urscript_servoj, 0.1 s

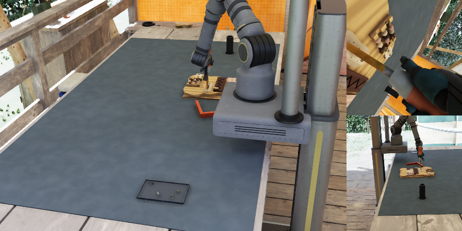R joints 53 44 11 120 51 -63 -98, 273 -414 137, -59 -70 -40, 78 -62 -7, 0, tips 57 79 66, 17 26 67, 4 21 55. Torso joints 588. Base. Camera -45 1407 831, 25 -85 -46, -97 -26 -4
servoj([0.9327, 0.7602, 0.1889, 2.0988, 0.8872, -1.1048, -1.7058])
rq_move(255)
set_thumb([0.057, 0.079, 0.066])
set_index([0.017, 0.026, 0.067])
set_middle([0.004, 0.021, 0.055])
set_torso([0.588])
set_base([0.000, 0.000, 0.0000])

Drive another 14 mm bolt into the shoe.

servoj([0.9299, 0.7773, 0.1868, 2.0901, 0.8840, -1.1064, -1.6998])
set_thumb([0.054, 0.080, 0.068])
set_index([0.018, 0.025, 0.060])
set_middle([0.005, 0.025, 0.051])
